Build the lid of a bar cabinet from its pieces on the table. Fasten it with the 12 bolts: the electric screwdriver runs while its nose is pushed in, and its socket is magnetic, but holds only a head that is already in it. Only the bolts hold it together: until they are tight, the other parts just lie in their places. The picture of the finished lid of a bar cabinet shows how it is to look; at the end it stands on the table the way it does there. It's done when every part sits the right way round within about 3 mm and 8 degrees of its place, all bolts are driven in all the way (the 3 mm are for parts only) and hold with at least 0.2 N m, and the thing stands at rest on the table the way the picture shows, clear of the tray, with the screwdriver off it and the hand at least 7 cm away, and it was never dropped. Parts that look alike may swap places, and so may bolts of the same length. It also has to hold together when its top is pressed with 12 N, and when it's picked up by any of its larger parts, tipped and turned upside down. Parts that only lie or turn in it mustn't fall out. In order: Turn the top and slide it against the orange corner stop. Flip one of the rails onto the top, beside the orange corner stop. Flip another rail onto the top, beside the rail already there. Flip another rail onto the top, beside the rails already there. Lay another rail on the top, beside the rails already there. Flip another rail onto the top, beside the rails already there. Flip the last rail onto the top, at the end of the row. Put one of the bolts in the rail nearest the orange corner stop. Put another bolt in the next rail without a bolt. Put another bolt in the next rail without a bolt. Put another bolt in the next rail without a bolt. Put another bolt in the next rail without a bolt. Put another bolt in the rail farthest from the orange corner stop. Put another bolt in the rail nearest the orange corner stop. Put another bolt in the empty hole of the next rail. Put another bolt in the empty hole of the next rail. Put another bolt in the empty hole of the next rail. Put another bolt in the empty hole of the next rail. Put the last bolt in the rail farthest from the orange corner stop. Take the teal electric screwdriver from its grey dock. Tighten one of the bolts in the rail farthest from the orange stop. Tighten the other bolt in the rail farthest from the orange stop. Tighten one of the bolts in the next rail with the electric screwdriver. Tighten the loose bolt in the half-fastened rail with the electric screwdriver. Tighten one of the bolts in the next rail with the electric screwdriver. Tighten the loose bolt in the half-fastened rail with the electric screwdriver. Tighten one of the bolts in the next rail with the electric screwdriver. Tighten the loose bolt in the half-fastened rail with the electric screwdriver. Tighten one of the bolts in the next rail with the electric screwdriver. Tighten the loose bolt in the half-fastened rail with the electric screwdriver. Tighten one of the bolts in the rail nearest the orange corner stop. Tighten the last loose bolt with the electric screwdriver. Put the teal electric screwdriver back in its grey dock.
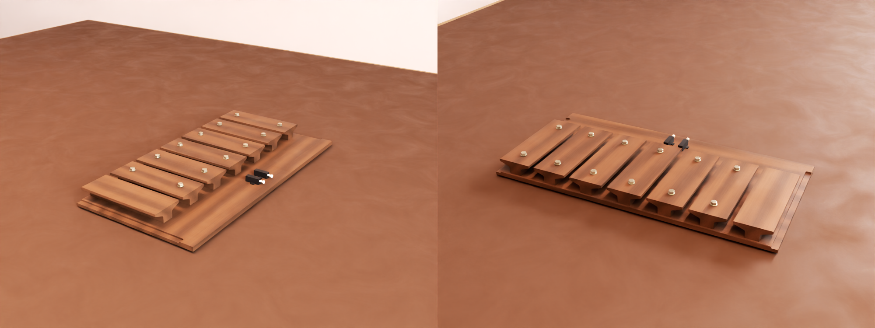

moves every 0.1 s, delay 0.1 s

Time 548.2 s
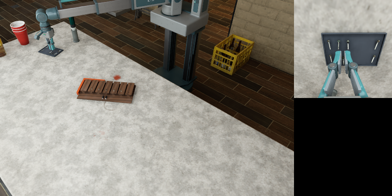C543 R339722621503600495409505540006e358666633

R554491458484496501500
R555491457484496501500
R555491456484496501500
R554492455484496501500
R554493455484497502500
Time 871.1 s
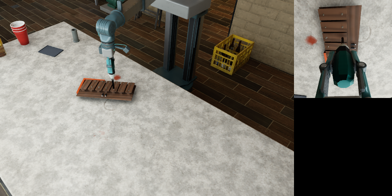C543 R454687513501600500486500401033e465631535

hold
hold
hold
hold
hold
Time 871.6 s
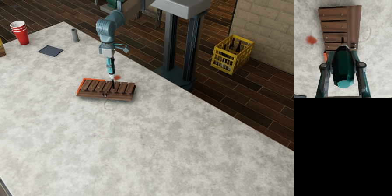C543 R454687513501600500486500401033e465631535

hold
hold
hold
hold
hold
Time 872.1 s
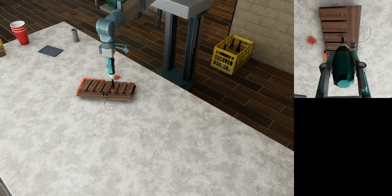C543 R454687513501600500486500401033e465631535

hold
hold
hold
hold
hold
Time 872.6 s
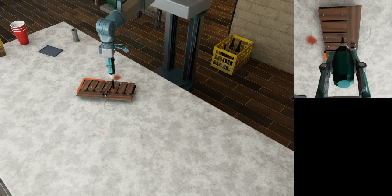C543 R454687513501600500486500401033e465631535

hold
hold
hold
hold
hold
